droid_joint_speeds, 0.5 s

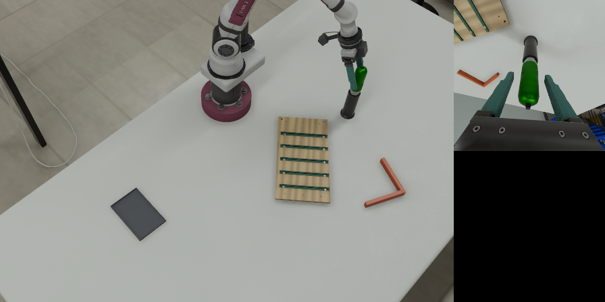R joints -43 14 119 -25 34 29, 317 254 178, 33 12 -94, -33 95 1, 60. Camera 769 -769 1345, -39 39 -83, 71 71 0

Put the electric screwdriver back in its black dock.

[-0.06, -0.32, -0.05, -0.01, 0.43, -0.20, 0.25]
